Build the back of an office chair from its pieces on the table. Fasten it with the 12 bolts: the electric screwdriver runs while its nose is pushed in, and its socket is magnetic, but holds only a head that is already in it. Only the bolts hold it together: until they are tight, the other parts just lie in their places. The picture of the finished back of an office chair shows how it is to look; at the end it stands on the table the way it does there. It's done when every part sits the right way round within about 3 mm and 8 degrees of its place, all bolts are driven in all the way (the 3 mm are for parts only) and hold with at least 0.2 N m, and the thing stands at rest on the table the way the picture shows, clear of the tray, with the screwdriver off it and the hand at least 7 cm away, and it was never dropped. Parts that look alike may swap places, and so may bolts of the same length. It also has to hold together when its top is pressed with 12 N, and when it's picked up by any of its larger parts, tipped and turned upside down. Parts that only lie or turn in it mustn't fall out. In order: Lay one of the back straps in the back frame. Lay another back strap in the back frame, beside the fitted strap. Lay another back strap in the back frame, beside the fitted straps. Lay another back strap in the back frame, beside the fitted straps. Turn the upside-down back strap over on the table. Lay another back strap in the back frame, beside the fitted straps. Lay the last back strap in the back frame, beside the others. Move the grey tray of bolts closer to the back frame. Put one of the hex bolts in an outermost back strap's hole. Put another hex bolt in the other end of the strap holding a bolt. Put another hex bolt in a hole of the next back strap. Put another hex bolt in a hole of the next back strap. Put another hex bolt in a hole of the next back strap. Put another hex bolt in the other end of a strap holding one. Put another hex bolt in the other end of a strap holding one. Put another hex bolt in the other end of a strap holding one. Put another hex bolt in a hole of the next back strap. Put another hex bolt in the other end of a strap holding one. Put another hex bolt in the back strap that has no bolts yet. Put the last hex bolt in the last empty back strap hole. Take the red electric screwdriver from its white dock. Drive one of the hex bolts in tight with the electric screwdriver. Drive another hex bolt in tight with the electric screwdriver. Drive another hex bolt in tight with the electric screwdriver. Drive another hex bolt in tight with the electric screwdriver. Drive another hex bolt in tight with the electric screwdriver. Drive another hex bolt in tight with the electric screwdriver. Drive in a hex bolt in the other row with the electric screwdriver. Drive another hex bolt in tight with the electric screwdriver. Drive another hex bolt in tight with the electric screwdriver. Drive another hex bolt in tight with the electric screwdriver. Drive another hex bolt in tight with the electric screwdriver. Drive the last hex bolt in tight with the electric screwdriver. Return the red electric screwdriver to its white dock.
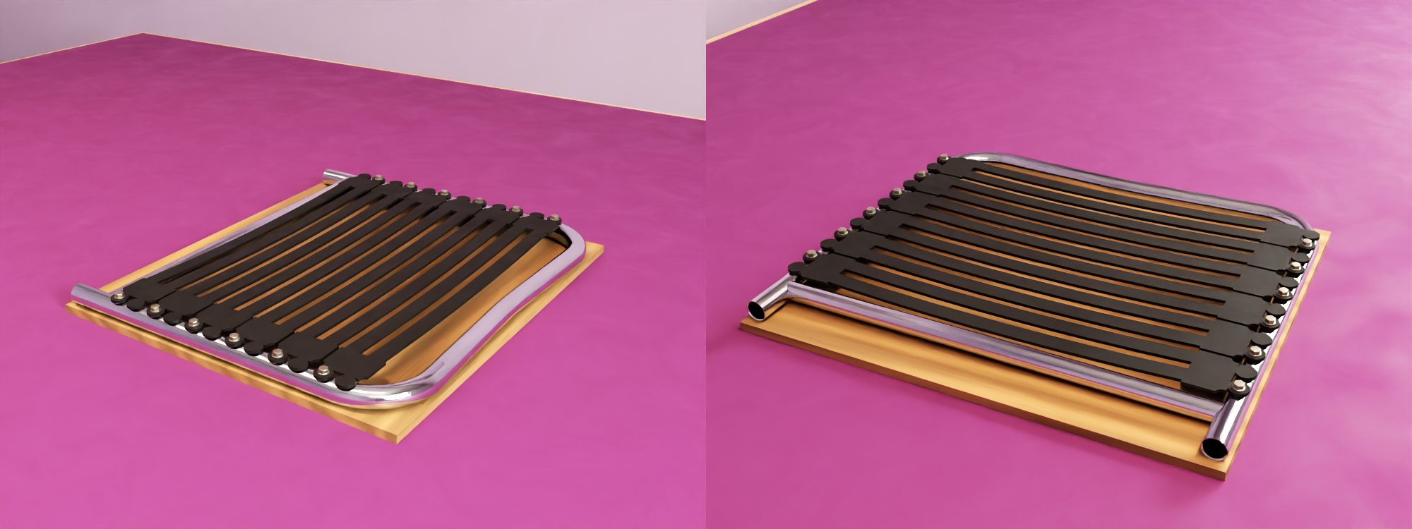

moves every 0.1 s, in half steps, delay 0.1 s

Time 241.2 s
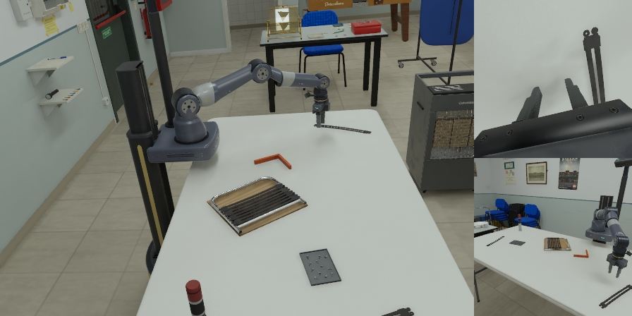C529 R586735751500600500550500586045e510647721

B499552500
B499543500
B500531501
B500518501
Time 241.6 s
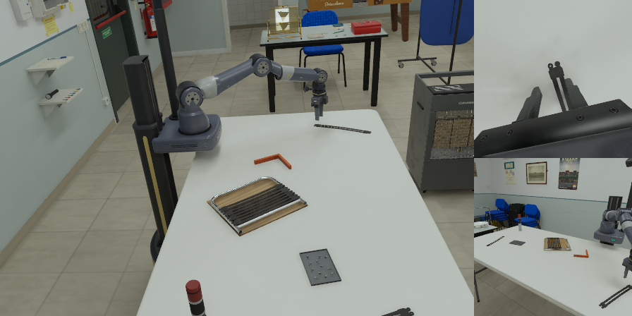C529 R587735772500600499550501586045e512647744

hold
hold
hold
hold
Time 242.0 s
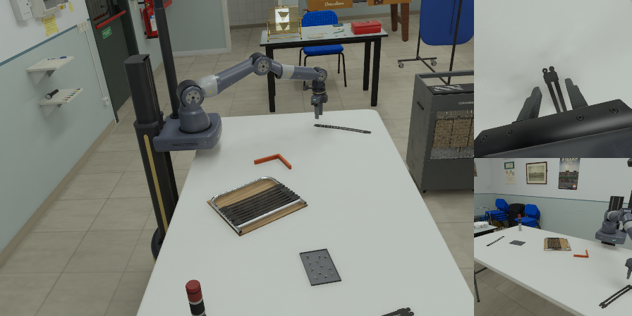C529 R587735774500600500550500586045e512647748

hold
hold
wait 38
R494508498
R490526498
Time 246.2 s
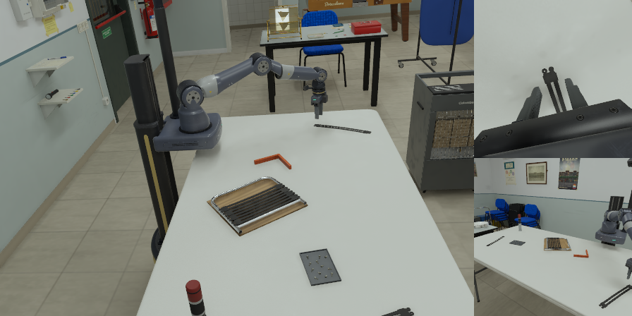C529 R587735775500600500550500587045e512647749

R486538499
R486540499
R490534498
R494526498
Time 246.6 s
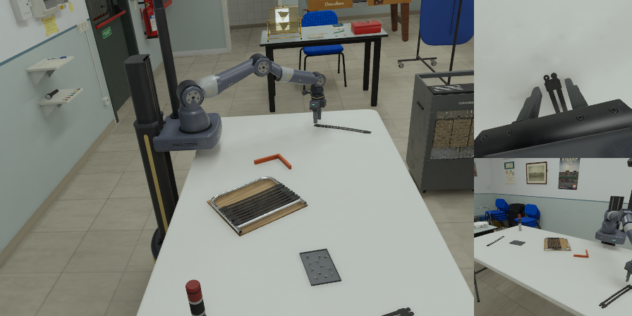C529 R585743775500600500550500587045e513649749

R496518498
R498510498
R500506498
R500502498
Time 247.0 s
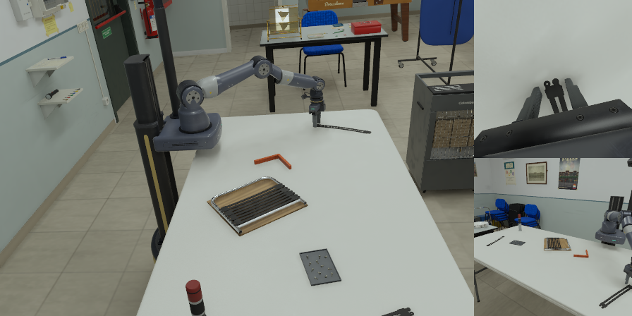C529 R585747775500600500550500587045e513651749

hold
R498500496500500500497
hold
R498500498500502500497
